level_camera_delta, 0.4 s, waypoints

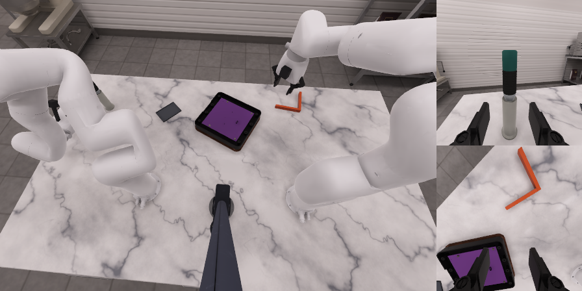R 282 586 576, 0 100 0, 71 0 -71, 60. L -612 642 528, 25 0 97, 97 0 -25, 60. Camera 787, 0 90 44, 100 0 0

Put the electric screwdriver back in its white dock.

done
